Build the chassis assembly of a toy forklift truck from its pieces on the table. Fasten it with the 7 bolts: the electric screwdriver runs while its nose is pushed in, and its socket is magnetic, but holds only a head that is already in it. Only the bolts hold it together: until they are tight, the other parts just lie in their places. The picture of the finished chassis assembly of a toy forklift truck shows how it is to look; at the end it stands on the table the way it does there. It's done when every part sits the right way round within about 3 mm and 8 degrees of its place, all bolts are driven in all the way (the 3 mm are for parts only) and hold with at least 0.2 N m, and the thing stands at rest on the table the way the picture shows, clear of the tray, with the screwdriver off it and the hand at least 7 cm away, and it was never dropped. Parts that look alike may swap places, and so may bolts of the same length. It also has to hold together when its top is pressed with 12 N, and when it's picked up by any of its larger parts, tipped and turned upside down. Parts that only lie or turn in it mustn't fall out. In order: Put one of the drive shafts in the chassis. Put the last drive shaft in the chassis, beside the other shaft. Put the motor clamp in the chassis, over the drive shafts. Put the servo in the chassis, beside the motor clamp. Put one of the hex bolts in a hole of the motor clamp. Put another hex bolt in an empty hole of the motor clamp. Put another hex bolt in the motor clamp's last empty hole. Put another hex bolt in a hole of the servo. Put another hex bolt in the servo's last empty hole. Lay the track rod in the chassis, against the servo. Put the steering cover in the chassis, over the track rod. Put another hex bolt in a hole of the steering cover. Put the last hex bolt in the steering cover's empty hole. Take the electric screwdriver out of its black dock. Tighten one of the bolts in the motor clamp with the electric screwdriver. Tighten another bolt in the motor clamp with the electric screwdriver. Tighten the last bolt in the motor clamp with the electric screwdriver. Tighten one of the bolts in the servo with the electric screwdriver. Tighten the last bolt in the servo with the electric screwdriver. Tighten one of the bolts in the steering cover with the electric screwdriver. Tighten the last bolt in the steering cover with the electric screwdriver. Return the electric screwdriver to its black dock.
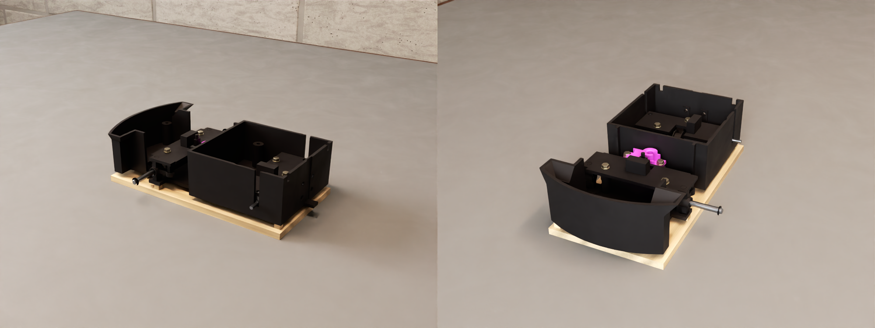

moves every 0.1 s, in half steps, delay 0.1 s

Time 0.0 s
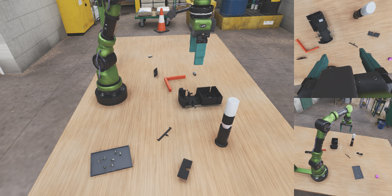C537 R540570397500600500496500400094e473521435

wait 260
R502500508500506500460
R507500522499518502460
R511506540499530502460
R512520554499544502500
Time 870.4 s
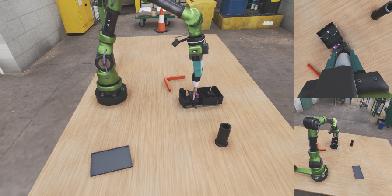C537 R553602425518598489469495405039e472520451

hold
hold
hold
hold
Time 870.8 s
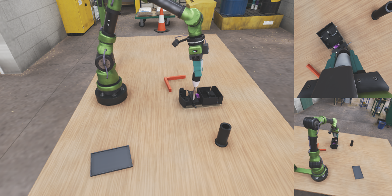C537 R553602425518598489469495405039e472520451

hold
hold
hold
hold
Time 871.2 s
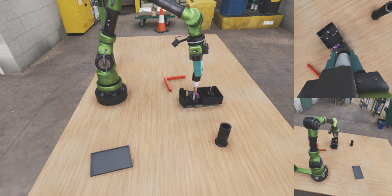C537 R553602425518598489469495405039e472520451

hold
hold
hold
hold
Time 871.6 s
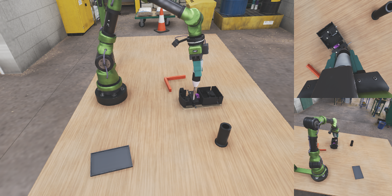C537 R553602425518598489469495405039e472520451

R499506497500500500500
R498506495503500499500
R498506492505500498500
R498506492505500498500
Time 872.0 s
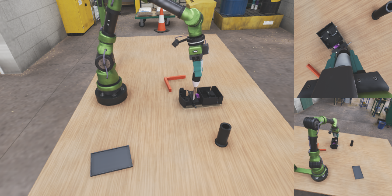C537 R553602424518598490469496405039e473520451

R498506492505500498500
R498506495504500497500
hold
R498506499
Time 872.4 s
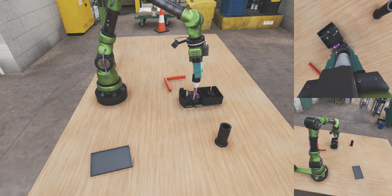C537 R552603423519598495469501405039e472520450

hold
hold
hold
hold
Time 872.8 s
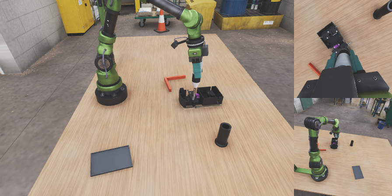C537 R552603423520598495469501405039e472519450

hold
hold
R499506502
hold
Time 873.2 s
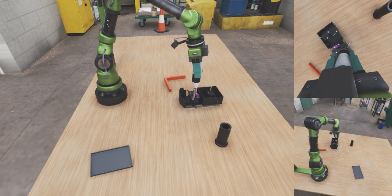C537 R552603423520598495469501405039e472519450

hold
hold
hold
hold
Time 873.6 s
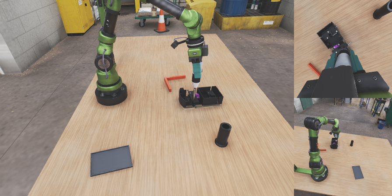C537 R552603423520598494469501405039e472519450

R498506499
hold
hold
R500506500
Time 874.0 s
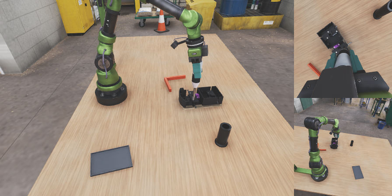C537 R552603423520598495469501405039e472519450

hold
hold
hold
R500506500
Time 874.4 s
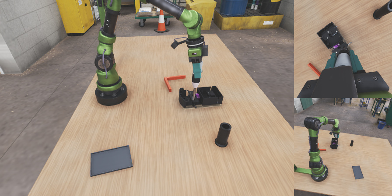C537 R552603423520598495469501405039e472519450

hold
hold
R500508500
hold
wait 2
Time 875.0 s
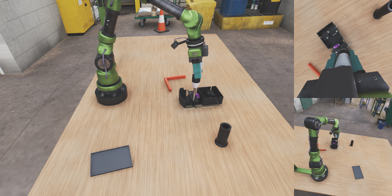C537 R552603423520598495469501405039e472519450

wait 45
R500502500
R498496499
R499496493504500502500
R501500485510500503500
R502500479516500504500
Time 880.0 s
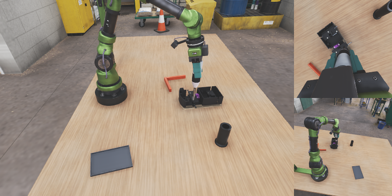C537 R552602423519598496469502405039e472519449

R505502473520502506500
R507504470523502508500
R506504467526500507500
R506506467527500505500
